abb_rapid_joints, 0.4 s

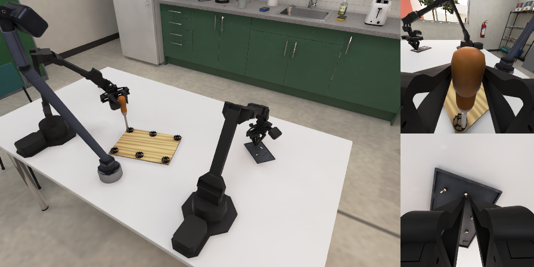R joints -1 30 88 0 63 107, 525 -481 778, 0 0 -100, 95 -32 0, 8. L joints 25 7 127 89 81 47, 274 148 944, -33 -93 -13, -94 33 0, 37. Camera -491 -757 1633, 68 40 -62, 52 -86 0
T_ROB_R: MoveAbsJ [-1.4,29.5,87.9,0.1,62.8,107.1], vmax, fine, tool0;
T_ROB_R: g_MoveTo 7.9;
T_ROB_L: MoveAbsJ [25.2,6.9,127.2,88.5,80.8,46.7], vmax, fine, tool0;
T_ROB_L: g_MoveTo 36.5;

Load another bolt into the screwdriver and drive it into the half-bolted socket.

T_ROB_R: MoveAbsJ [-1.4,29.6,88.3,0.1,62.2,107.1], vmax, fine, tool0;
T_ROB_R: g_MoveTo 8.4;
T_ROB_L: MoveAbsJ [25.2,7.1,127.2,89.1,80.8,46.3], vmax, fine, tool0;
T_ROB_L: g_MoveTo 32.4;
